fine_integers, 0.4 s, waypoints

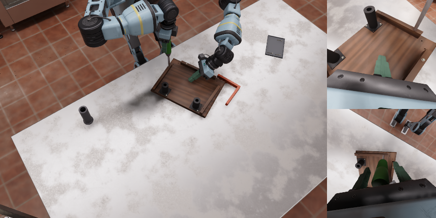R 408 -154 969, -1 0 -100, -63 78 0, 66. L 543 -93 792, -24 -69 -69, -81 53 -25, 0. Base. Camera 1117 -696 1961, -39 29 -88, 59 81 1
40787,-15368,96887,10507,-29513,-13,6556,54339,-9311,79192,10570,-22309,7596,0,0,0,0

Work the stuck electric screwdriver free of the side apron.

40720,-15005,96813,10513,-29502,-13,3758,54187,-9060,77415,10701,-22477,7253,22,2,6,2
